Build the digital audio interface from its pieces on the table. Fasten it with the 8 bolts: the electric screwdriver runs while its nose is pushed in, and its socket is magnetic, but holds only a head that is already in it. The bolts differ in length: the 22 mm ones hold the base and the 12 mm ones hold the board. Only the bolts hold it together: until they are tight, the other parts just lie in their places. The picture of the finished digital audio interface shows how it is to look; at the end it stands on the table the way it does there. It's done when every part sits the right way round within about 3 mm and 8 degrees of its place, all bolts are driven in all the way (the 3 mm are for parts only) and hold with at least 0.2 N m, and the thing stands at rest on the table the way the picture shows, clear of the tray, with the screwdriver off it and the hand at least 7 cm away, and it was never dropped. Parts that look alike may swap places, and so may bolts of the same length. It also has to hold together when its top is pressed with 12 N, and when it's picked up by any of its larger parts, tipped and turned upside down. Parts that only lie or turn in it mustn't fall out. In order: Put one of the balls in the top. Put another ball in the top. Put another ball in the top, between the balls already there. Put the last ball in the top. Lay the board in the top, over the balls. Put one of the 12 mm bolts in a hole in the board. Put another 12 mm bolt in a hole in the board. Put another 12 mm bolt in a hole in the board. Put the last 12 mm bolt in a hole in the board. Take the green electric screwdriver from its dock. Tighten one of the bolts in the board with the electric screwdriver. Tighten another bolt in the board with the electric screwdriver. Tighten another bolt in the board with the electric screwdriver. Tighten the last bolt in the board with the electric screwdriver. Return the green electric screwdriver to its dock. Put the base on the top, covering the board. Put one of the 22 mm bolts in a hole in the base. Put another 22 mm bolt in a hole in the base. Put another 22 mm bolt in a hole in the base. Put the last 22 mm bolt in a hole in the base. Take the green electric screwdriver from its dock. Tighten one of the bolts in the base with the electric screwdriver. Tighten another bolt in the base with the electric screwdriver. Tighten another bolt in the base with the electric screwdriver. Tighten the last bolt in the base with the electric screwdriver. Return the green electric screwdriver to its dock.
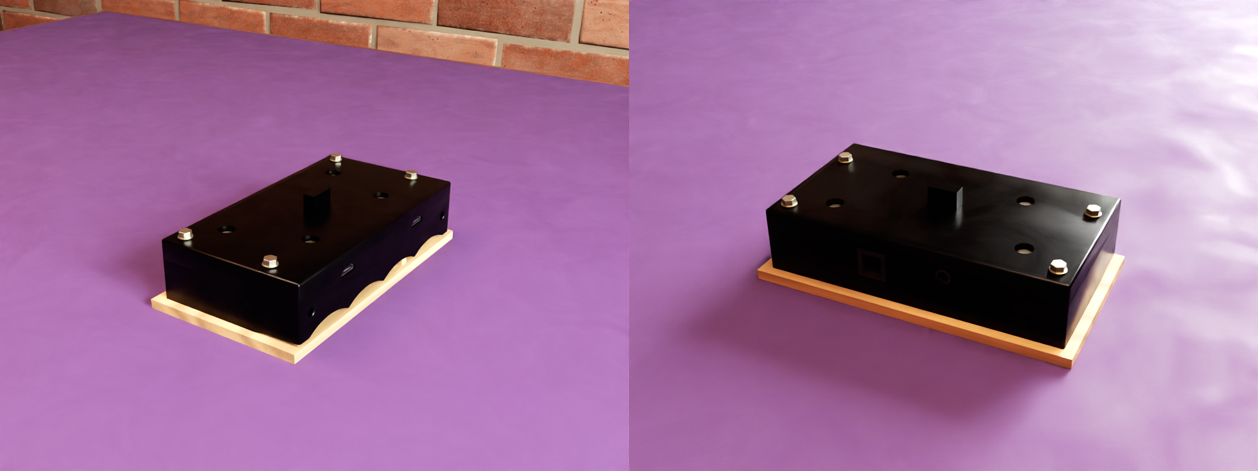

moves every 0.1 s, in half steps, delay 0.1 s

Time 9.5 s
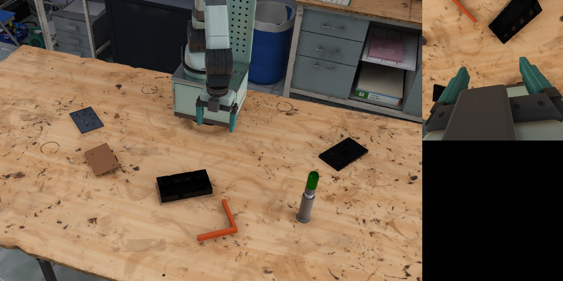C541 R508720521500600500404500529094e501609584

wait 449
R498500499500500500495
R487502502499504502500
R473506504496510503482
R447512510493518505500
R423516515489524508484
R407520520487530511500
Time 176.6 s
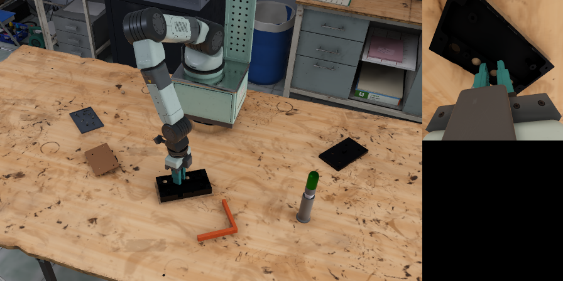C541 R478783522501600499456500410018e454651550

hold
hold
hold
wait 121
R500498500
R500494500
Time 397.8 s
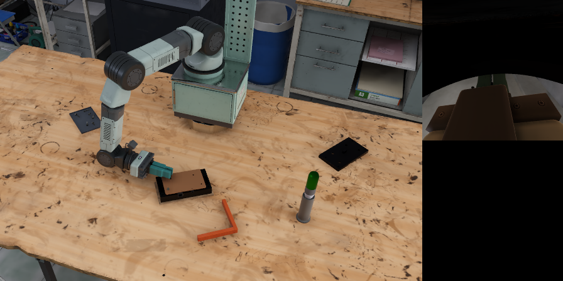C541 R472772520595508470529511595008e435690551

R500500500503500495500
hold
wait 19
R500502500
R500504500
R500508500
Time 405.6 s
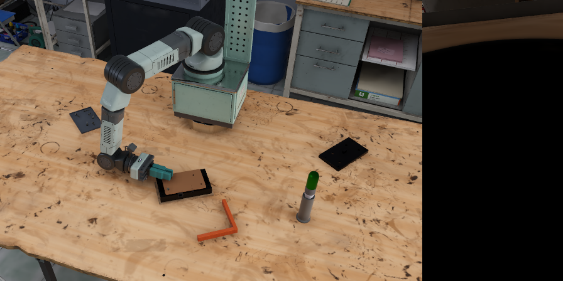C541 R472775520595505470529509595008e435694551

hold
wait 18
R500504500499500502514
R500504500499500502506
hold
hold
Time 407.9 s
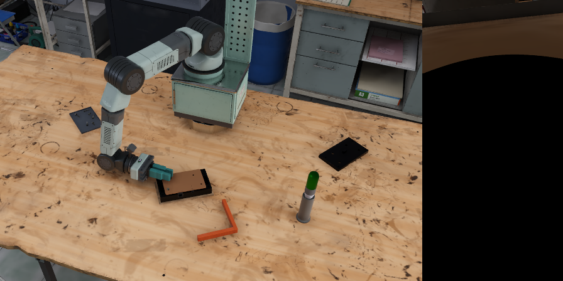C541 R472775520595504470529509595014e434694551

hold
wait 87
R496492500
R489482503
R475474516504506505500
R461474534508516514500e487440516
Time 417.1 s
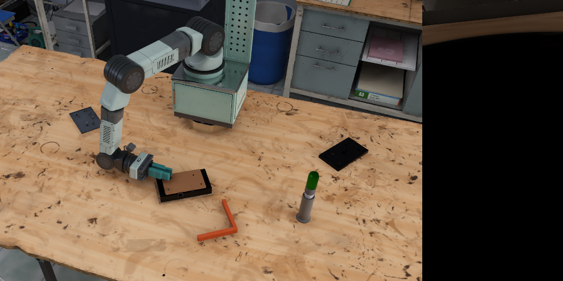C541 R471773520595505470529510595014e434693552

R444480549511524522500
R437492561515530526500
R430500571519534528500
R424502577520534529500
R424506577520534529500
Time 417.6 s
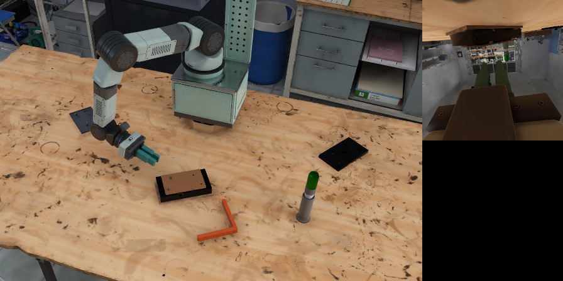C541 R456770534583527451549507587014e429675560

R425506575521534528500e490452535
R426508573525534525500
R423508574526534523500
R422508576529534522500
R427508576530532521500
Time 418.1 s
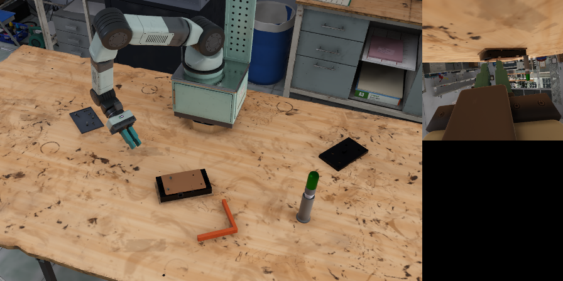C541 R436771554555556438573505568014e425662570

R426510581531534519500
R427510583531534519500e501480514
R426512585533534515500
R426510582532532513500
R423510583533532511500
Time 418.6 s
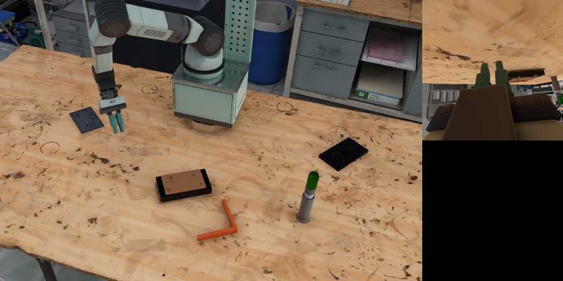C541 R416774575525580445590503544014e425656576

R424508586535534510500
R429510584536534508500e501508489
R429512580536532506500
R431512581535532503500
R429512584536532501500
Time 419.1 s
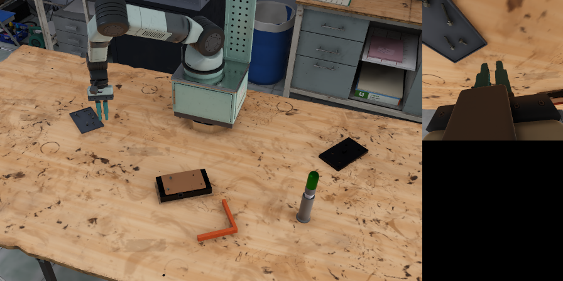C541 R396776598504595468599501516014e424657576

R434514584535530499500
R439514578532528499500e487554486
R452510563526524498500
R470504538516514500500
R485502519509508500500
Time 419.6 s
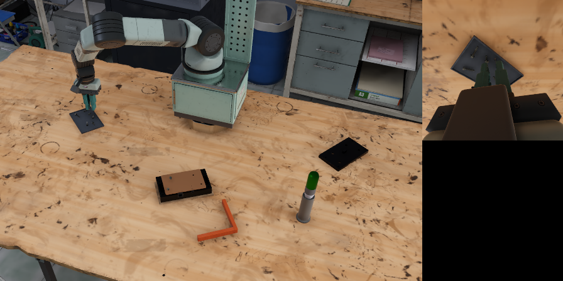C541 R381779617500600494600500491014e421668574

R495502509
hold
hold
R501500498
hold
hold
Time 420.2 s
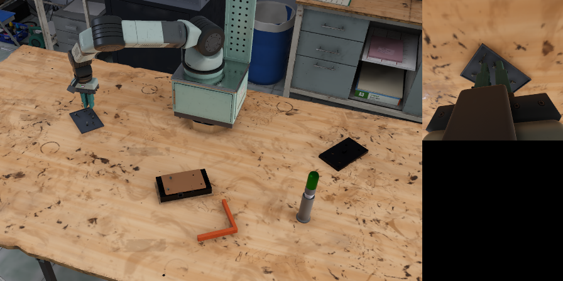C541 R378779621500600500599500485014e420670573

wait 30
R498504492
R495508484
R495516472500498500500
R495522468
R496526475
